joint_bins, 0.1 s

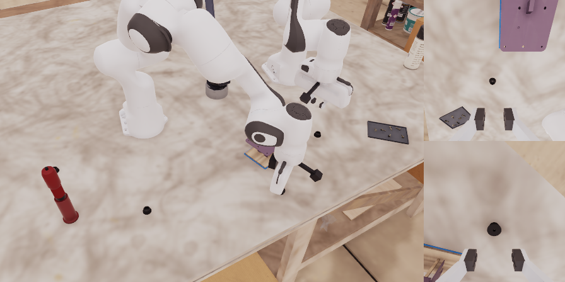R joints 0 35 27 116 -27 35 11, 587 -87 831, 0 0 -100, 57 -82 0, 46. L joints 1 -7 29 150 6 36 -52, 439 154 949, 0 -1 -100, -97 -24 0, 24. Camera 1107 -635 1705, -63 34 -70, 48 88 0

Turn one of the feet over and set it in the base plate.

129 129 127 127 127 128 128 147 128 128 128 128 128 128 128 78
